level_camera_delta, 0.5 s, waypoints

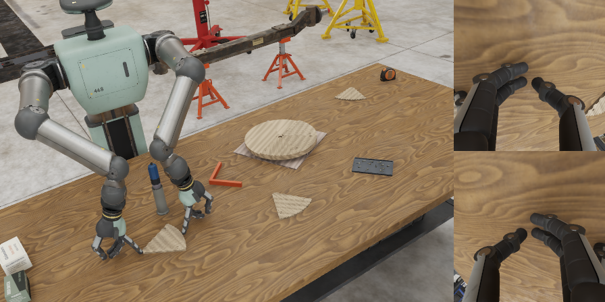R -495 1007 1032, -28 95 -15, 82 32 47, 5, tips 0 -12 145, 23 10 147, 0 10 146, -23 100 132. L -191 1010 1205, 25 96 15, 83 -29 48, 6, tips 0 13 145, 23 -11 146, 0 -11 146, -23 -97 134. Base. Camera 1801, -6 53 84, 99 11 0

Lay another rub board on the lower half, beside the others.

R504500502500500500501t500500500i500500500m500500500r500504497 L495500498500500500501t500500500i500500500m500500500r500492492
